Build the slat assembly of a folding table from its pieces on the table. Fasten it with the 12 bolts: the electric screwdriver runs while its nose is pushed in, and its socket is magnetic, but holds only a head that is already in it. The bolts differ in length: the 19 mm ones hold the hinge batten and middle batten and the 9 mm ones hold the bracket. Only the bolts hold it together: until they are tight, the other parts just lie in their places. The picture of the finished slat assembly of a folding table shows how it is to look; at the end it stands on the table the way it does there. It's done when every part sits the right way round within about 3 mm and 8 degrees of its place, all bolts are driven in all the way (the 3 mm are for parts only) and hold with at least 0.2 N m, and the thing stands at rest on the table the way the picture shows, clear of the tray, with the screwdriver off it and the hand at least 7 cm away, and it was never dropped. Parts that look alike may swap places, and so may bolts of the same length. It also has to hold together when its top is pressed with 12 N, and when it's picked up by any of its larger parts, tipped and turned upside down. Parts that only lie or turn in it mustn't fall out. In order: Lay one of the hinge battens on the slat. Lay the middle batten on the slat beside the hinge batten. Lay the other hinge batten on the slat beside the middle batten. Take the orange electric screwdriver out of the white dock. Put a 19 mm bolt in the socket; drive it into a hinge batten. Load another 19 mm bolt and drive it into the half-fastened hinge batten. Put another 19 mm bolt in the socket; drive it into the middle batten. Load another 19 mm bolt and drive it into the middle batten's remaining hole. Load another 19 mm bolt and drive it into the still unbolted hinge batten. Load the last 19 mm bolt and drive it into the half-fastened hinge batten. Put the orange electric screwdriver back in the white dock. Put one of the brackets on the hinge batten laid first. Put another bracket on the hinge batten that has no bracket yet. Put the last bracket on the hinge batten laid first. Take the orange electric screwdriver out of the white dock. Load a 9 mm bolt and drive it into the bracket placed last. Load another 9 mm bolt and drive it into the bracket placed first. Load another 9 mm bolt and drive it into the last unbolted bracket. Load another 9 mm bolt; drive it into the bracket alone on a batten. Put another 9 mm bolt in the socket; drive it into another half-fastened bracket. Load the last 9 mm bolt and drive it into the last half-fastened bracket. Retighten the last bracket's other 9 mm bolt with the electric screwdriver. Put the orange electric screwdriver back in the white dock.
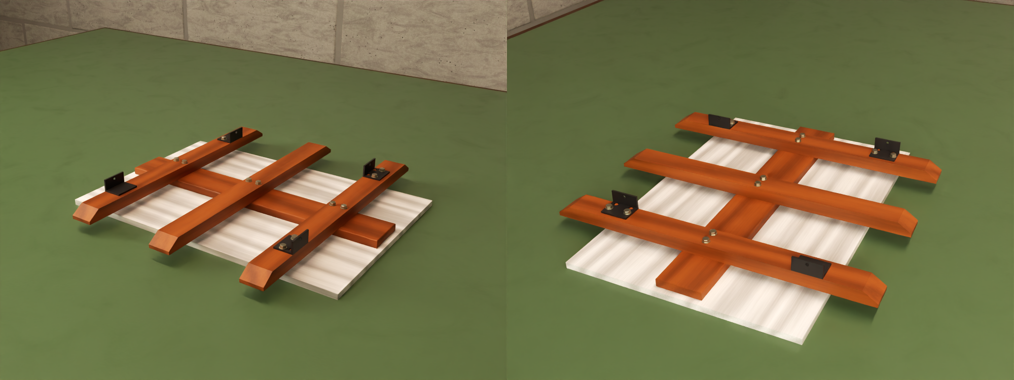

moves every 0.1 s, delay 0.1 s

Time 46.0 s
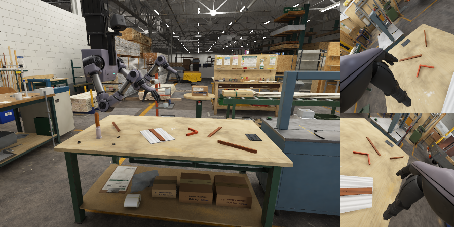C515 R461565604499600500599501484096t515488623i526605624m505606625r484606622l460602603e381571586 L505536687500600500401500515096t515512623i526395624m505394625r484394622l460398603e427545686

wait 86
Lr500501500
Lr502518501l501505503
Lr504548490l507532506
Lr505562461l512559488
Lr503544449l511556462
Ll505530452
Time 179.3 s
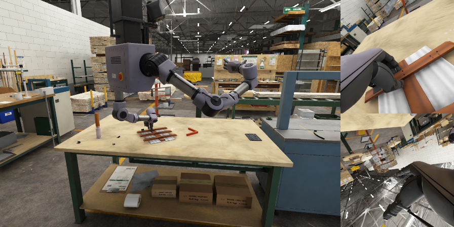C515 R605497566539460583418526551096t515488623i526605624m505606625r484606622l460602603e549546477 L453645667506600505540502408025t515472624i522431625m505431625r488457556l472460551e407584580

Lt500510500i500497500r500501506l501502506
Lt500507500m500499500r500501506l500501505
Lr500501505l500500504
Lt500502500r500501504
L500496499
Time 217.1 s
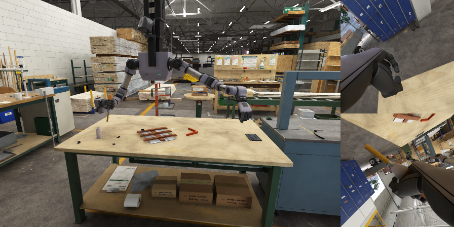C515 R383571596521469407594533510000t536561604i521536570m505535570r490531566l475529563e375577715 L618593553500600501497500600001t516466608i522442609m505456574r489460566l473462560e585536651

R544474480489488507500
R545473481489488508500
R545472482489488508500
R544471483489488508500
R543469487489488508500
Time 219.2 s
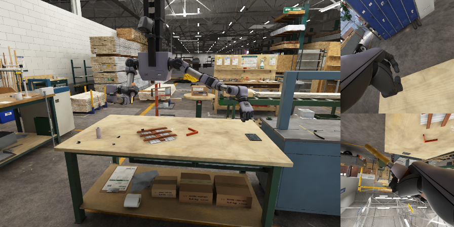C515 R445536578574447458566570528000t536561604i521536570m505535570r490531565l475529563e405572664 L627593560500600500491500600001t516466608i522442609m505456574r489460566l473462560e588536656

B525498565
B528498573
B529498576
R500499500501500501500l498510487 B531498580
B530498577
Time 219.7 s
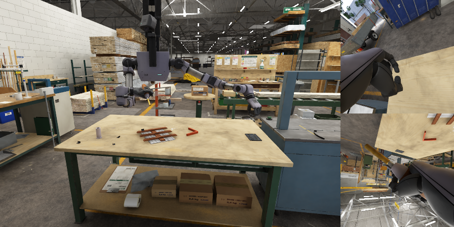C515 R472536565581447476558570542000t536561604i521536570m505535570r490531565l475529563e412572643 L653593588500600500468500595001t516466608i522442609m505456574r489460566l473462560e593536671

Rm500511488 B528499573
B525499564
B521499555
B516498543
B510499528
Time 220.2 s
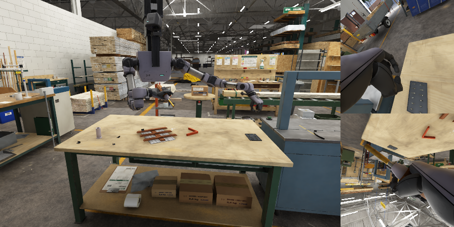C515 R503536557585447496546570555000t536561604i521536570m505535570r490531565l475529563e427572618 L673593622500600500447500585001t516466608i522442609m505456574r489460566l473462560e596536690

B505499514
hold
hold
Rr499510487
hold
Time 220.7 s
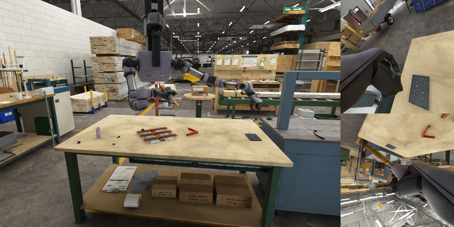C515 R507536557585447499544570557000t536561604i521536570m505535570r490531565l475529563e431572614 L675593629500600501444499583001t516466608i522442609m505456574r489460566l473462560e595536694

hold
hold
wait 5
R500502500 L500503500
R500507500e500508500 L500508500e500508500
R500515500m500510487e500516500 L500515500e500516500
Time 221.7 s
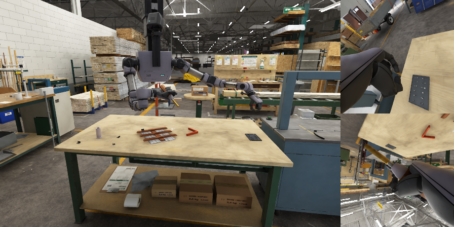C515 R507537557585447499544570557000t536561604i521536570m505535570r490531566l475529563e431572614 L675594629500600501444499583001t516466608i522442609m505456574r489460566l473462560e595537694

R500521500e500523499 L500521500e501522501
R500524500e500526499 L500525500e500526501
R501529499e500531499 L500530499e500531501
R501533499e501535499 L500534500e500535501
R500536500e501540498 L500536500e501539501
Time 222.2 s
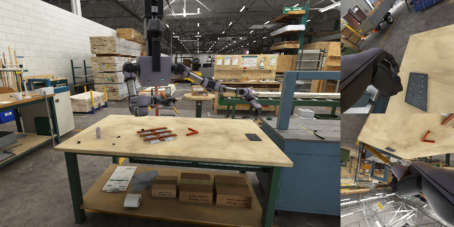C515 R507552557585447499544570557000t536561604i521536570m505535570r490531566l475529563e430585614 L675609629500600500444500583001t516466608i522442609m505456574r489460566l473462560e595551693

R500536500r499510486e501545497 L501536500e502541503
R500536500e502548495 L501536499e503544504
R500534499e503551493 L501535499e505545506
R501532499e503553492 L501533499e506546508
R501527499e504552491 L501528499e507543510
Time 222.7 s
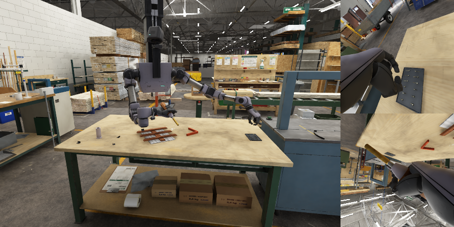C515 R507568557585447499544570557000t536561604i521536570m505535570r490531566l475529563e430596616 L675625629501600500444500583001t516466608i522442609m505456574r489460566l473462560e594563691

R501522500e504550490 L501523499e508540510
R500516500e504545490 L502517499e508535511
R500510500e504538490 L502511499e508528510
R501504499e504529491 Le507520509
Rl498510486e503519492 Le506512507
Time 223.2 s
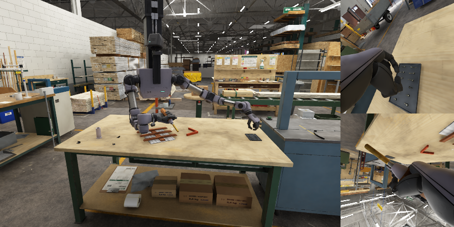C515 R507578557585447499544570557000t536561604i521536570m505535570r490531566l475529563e430609616 L675635629501600500444500583001t516466608i522442609m505456574r489460566l473462560e594575692

hold
hold
hold
hold
hold
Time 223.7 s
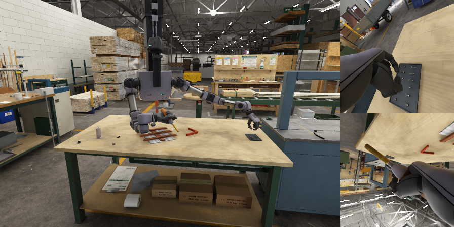C515 R507578557585447499544570557000t536561604i521536570m505535570r490531566l475529563e431613614 L675634629500600501444499583001t516466608i522442609m505456574r489460566l473462560e595578694

hold
hold
hold
hold
hold
hold
hold
hold
hold
hold
hold
hold
hold
hold
hold
hold
Rr499509486 L500500500
hold
hold
hold
hold
hold
hold
hold
hold
hold
hold
hold
hold
hold
hold
hold
Rm500511488
hold
hold
hold
hold
hold
hold
hold
hold
hold
hold
hold
hold
hold
Rm500511487
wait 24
Rm500510487
Ri501507485
L500502500
L498514498500501500500
L496527497500502500500
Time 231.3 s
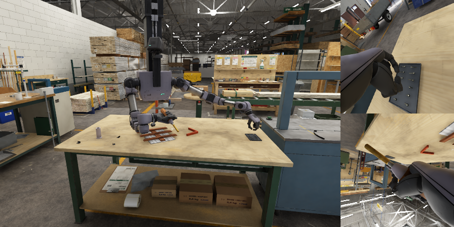C515 R507578557585447499544570557000t536561604i521536570m505535570r490531566l475529563e431613614 L675635629500600501444500583001t516466608i522442609m505456574r489460566l473462560e595578694

L494536496
L495535498500501500500
L497525499500501500500
L500513499
L502505499
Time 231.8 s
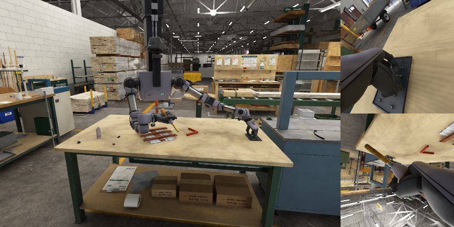C515 R507578557585447499544570557000t536561604i521536570m505535570r490531566l475529563e431613614 L673650628499600500446499584001t516466608i522442609m505456574r489460566l473462560e592585686

L501504499
L500503500
hold
hold
hold
hold
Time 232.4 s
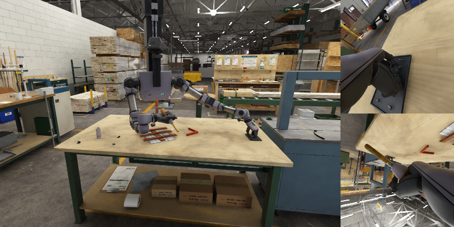C515 R507578557585447499544570557000t536561604i521536570m505535570r490531566l475529563e431613614 L673652628500600501446499584001t516466608i522442609m505456574r489460566l473462560e591585684

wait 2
L500501500
hold
L500502499
hold
Rm500511487 Lt500499501i500501501
Lt500499500
